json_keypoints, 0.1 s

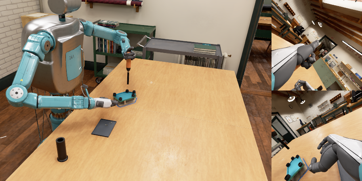R 457 -175 113, 11 94 -33, 99 -13 -3, 23, tips 17 21 107, 16 73 108, 6 44 74. L 474 -55 344, -37 -92 13, -93 36 -8, 0, tips 65 -95 80, 23 -37 63, 5 -34 59. Base. Camera 862 -1297 783, -21 87 -45, 97 25 4
{"right": {"points": [443.7, -287.5, 152.7, 435.8, -172.4, 113.6, 478.0, -177.8, 112.1], "thumb": [17.0, 20.8, 106.7], "index": [16.4, 73.1, 108.0], "middle": [6.2, 43.5, 74.3]}, "left": {"points": [518.8, 54.8, 328.4, 464.7, -51.7, 343.5, 483.3, -59.0, 345.2], "thumb": [64.6, -95.0, 79.5], "index": [22.6, -36.5, 62.5], "middle": [4.7, -34.0, 58.9]}, "base": [0.0, 0.0, 0.000]}

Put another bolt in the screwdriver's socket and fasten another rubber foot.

{"right": {"points": [454.7, -293.3, 159.7, 433.3, -185.1, 107.8, 475.3, -186.8, 104.1], "thumb": [16.7, 20.9, 106.5], "index": [16.1, 73.2, 107.9], "middle": [6.1, 43.4, 73.9]}, "left": {"points": [495.0, 27.0, 370.2, 445.6, -82.0, 384.5, 464.5, -88.4, 386.0], "thumb": [64.2, -95.2, 79.5], "index": [22.3, -40.0, 58.8], "middle": [5.2, -39.4, 54.1]}}
